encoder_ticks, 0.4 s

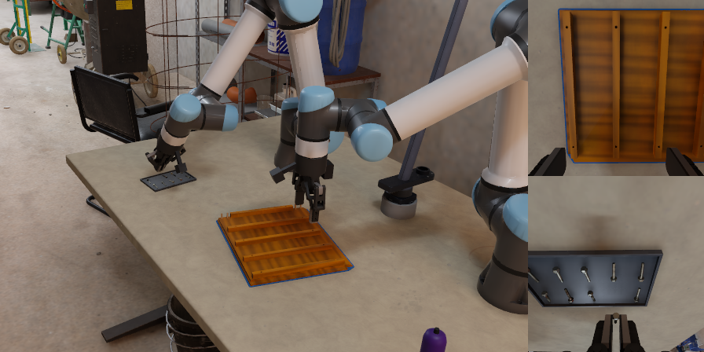R joints -9 16 130 156 124 73, 522 -494 827, 5 -57 -82, 100 8 0, 6. L joints 33 6 117 123 90 18, 383 49 894, 0 -1 -100, -26 -97 1, 85. Camera 1157 989 1547, -51 -75 -43, -83 55 4
1943,2230,3527,3820,3456,2881,6,2425,2113,3379,3447,3071,2254,85

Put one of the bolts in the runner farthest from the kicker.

1996,2171,3477,3632,3330,2993,0,2300,2027,3419,3398,3074,2130,85
